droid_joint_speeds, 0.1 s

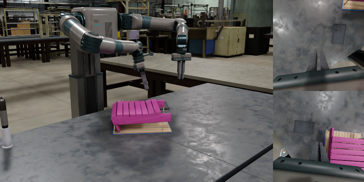R joints 77 17 -100 115 60 -76 -125, 502 48 163, 19 17 -97, 74 -67 3, 6. L joints 82 65 -99 116 79 -76 24, 505 379 180, 0 0 -100, -48 -88 0, 12. Torso joints 807. Base. Camera 1766 -1172 582, -72 65 -24, 67 74 -1

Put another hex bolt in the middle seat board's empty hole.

[0.11, 0.01, -0.05, -0.35, 0.66, -0.26, -0.52, 1.00, 0.00, 0.00, 0.00, 0.00, 0.00, 0.00, 0.00, 0.91, 0.000, 0.000, 0.000, 0.00]
